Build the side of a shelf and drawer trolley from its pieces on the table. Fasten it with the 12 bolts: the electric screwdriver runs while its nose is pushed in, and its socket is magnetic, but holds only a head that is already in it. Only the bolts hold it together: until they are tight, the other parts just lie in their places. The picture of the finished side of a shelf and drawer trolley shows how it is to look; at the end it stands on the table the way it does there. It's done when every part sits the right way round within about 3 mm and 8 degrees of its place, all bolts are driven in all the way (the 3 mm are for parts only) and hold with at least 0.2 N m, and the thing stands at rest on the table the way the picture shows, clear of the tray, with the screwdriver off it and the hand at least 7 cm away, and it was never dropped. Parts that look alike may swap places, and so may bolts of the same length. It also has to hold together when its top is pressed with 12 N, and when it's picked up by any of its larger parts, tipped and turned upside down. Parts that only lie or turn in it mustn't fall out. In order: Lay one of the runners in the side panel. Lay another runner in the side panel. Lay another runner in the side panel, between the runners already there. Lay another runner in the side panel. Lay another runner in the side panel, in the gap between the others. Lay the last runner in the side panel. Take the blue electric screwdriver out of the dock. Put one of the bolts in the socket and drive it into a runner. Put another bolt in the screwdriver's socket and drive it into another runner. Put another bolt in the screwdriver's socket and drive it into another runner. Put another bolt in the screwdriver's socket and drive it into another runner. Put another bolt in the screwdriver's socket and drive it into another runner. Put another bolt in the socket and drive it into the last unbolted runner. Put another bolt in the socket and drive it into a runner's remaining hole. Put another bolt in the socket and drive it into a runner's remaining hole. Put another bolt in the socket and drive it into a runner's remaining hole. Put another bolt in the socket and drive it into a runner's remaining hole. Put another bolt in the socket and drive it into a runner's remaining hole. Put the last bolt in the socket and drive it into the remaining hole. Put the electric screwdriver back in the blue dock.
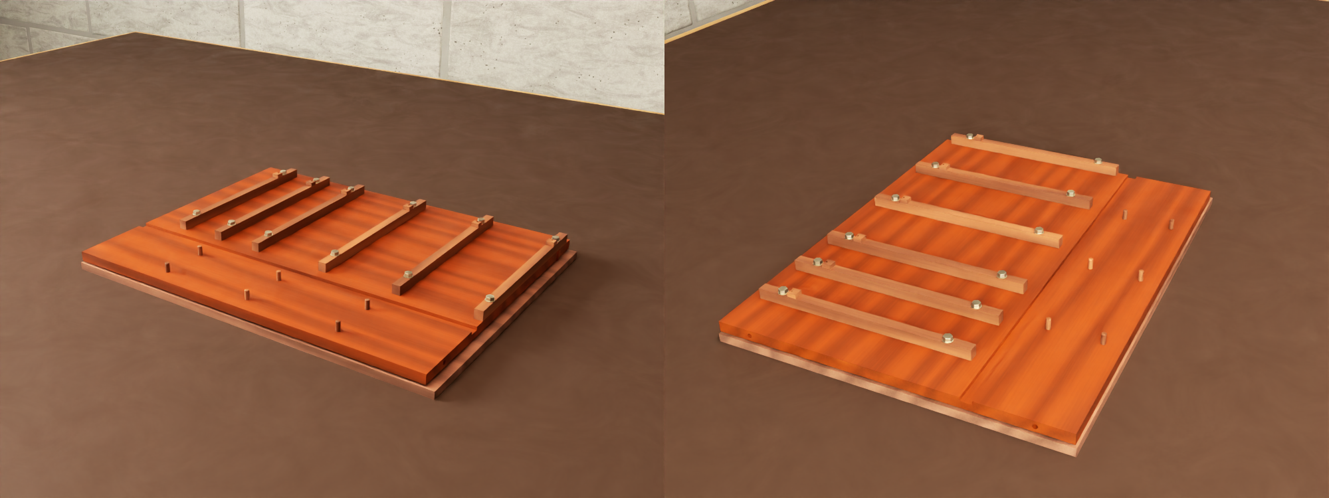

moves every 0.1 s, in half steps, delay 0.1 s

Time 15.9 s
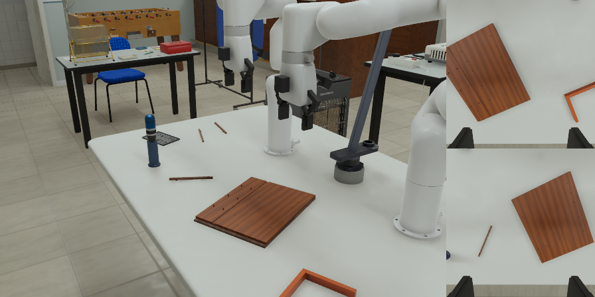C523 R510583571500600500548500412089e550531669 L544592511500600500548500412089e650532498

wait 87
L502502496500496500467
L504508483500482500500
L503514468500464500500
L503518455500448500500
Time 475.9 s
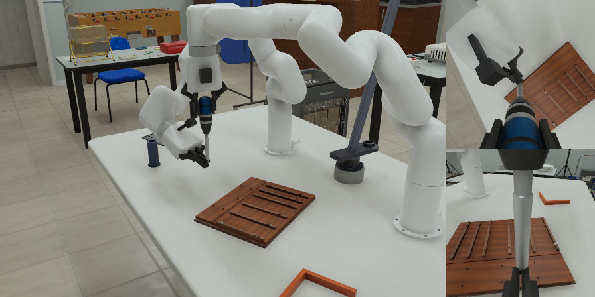C523 R482637556569538438433500425002e512545631 L485594553500600500599500512037e581549514

L500498500500538500500
L500498500500538500500
L500498500500534500500
L500498500500520500500
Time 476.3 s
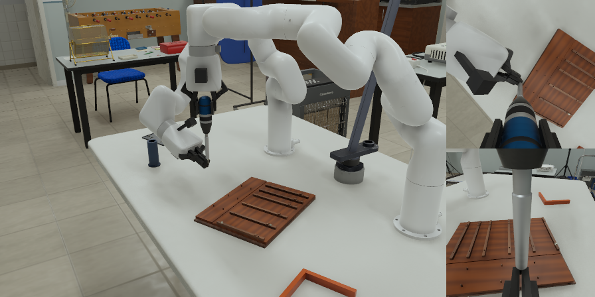C523 R482637556569538438433500425002e512545631 L485593553500600500599500487037e581550513

hold
hold
hold
Le502498509
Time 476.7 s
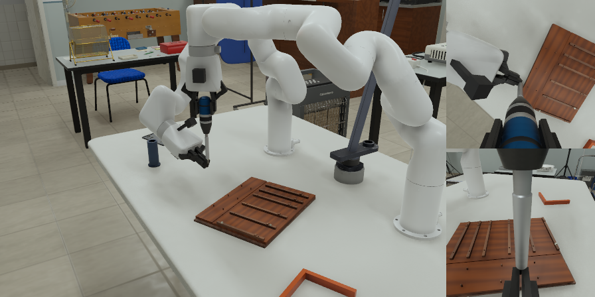C523 R482637556569538438433500425002e512545631 L485593553501600500598500478037e581550513

hold
hold
hold
hold
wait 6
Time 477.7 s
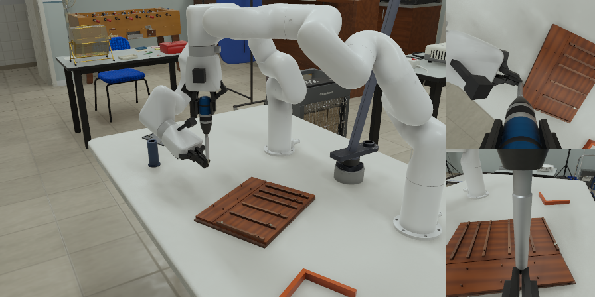C523 R482637556569538438433500425002e512545631 L485593553501600500598500478037e581549514

hold
hold
hold
hold
hold
hold
hold
hold
L500496500
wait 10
L500496500
hold
L500496500
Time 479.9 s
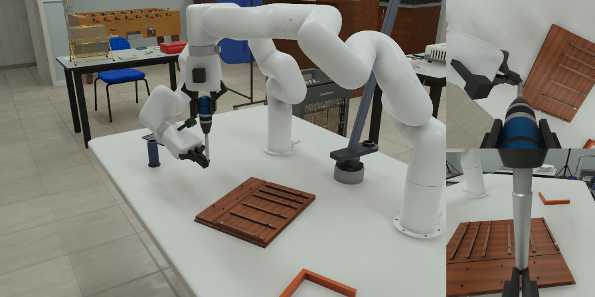C523 R482637556569538438433500425002e512545631 L485593553501600500598500478037e581550514

hold
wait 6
L500498500500494500500
L500502500500478500500
L500504500500466500500
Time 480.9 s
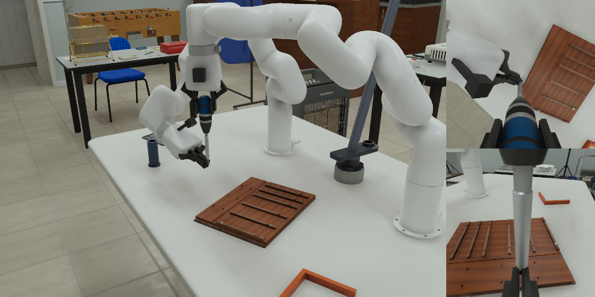C523 R482637556569538438433500425002e512545631 L485593553500600500599500485037e581550514

L501502502500462500500
L501500502500462500500
L500500500500460500500
L502500499500462500500
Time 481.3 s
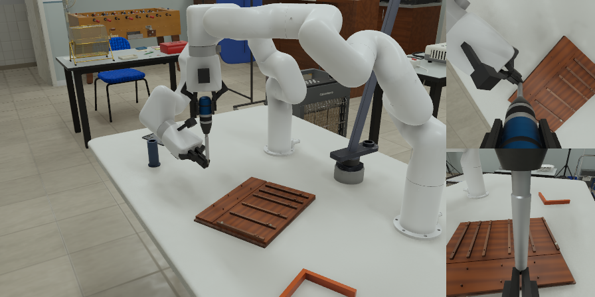C523 R482637556569538438433500425002e512545631 L485594553500600500599499514037e582549515

L500500500500462500500
L500500500500462500500
L500500500500462500500
L500498500500462500500
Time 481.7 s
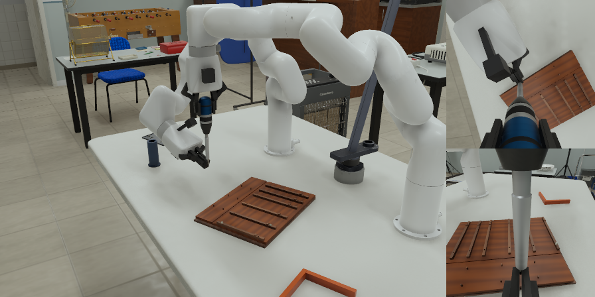C523 R482637556569538438433500425002e512545631 L485594553500600500591499541037e583549516

L500498500500462500500
L500500500500462500500
L501500502500462500500
L501500502500462500500
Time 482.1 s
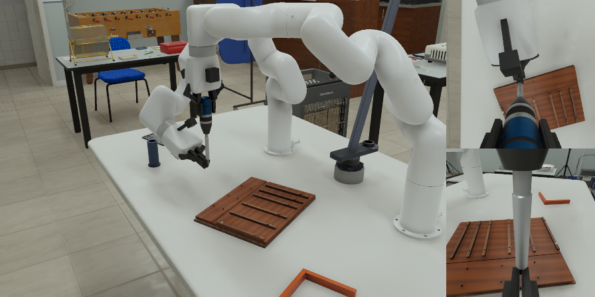C523 R482637556569539439433500425002e512545631 L485594553500600500576499565037e583548516

L500498500500464500500
L497498500500468500500
hold
hold
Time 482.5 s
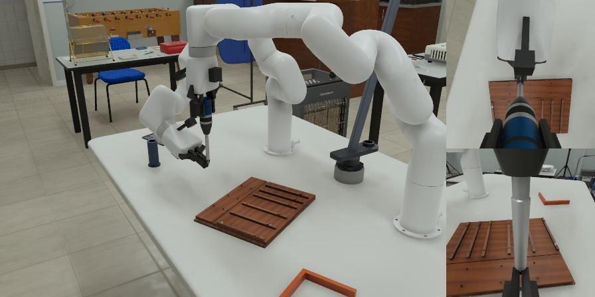C523 R482637556569538438433500425002e512545631 L485594554501600500561499580037e583549517

L500496500
hold
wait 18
R500502500500500500514
R500502500500500500504
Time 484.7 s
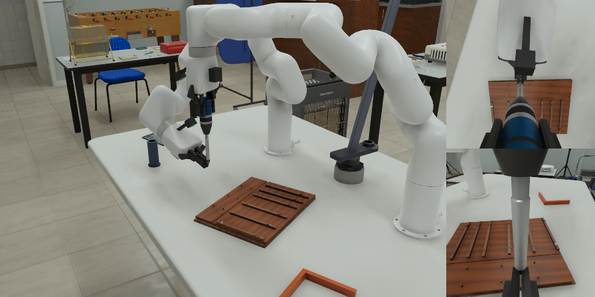C523 R482637556569538438433500425002e512545631 L485594554501600500561499579037e583549517

hold
hold
hold
hold
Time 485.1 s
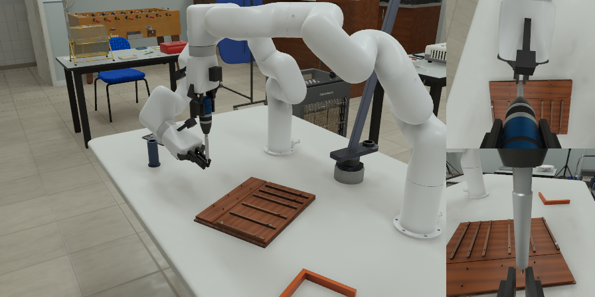C523 R482637556569538438433500425010e512545631 L485594554500600500561500579037e583548517

hold
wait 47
R498498501
R485492510
R466484525
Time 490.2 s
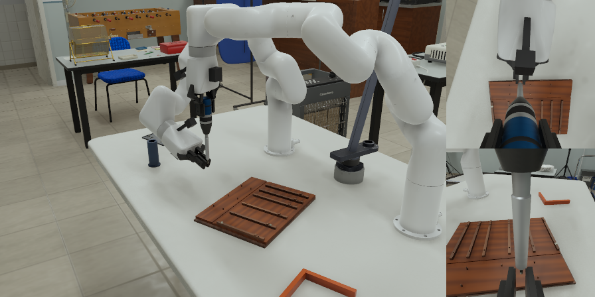C523 R482637556569538438433500425010e512545631 L485594554501600500561499579037e583548517

R452480548508502501500
R450478568517504498500 L502498499500498500500
R457478578527506497500 L507500496500484500500
R468484584533508498500 L515502490500466500500
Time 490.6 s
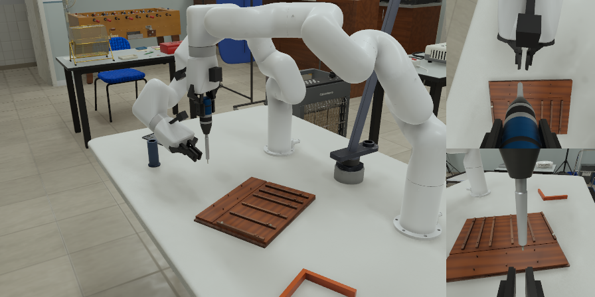C523 R474633565568542440432504427010e511545634 L485594554501600500560499580037e583548517

R475486586534510499500 L521502484500448500500
R473488590534512499500 L527504482500436500500
R469488592536512498500 L532506482500428500500
R465486587534512499500e509494508 L535508480500428500500
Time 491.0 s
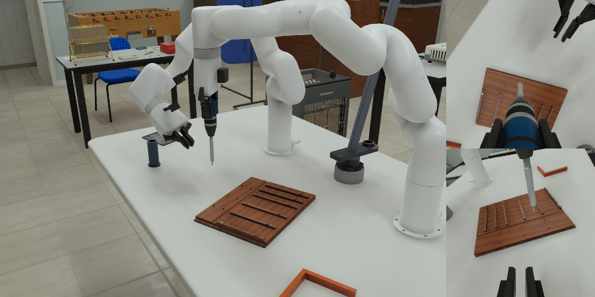C523 R468630584564555446427522436010e515541639 L489595551501600500529499596037e589543515

R466486586533512501500 L541512477500432500500
R469486586533514501500 L548512473500436500500
R469490583533514501500 L557514465500446500500
R468494584534514502500 L568516456502454499500
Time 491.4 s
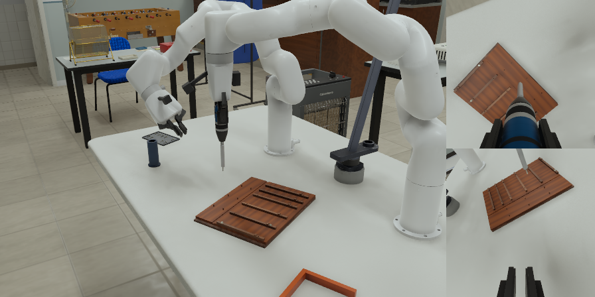C523 R461627603559567455421537451010e518539642 L498598546500600500478500598037e600537513

R465494590532516503500 L580522451502466499500
R469496589531516505500 L584522453500482500500
R472498589532518503500 L591518452500492500500
R470498587531518505500 L591514449500496500500
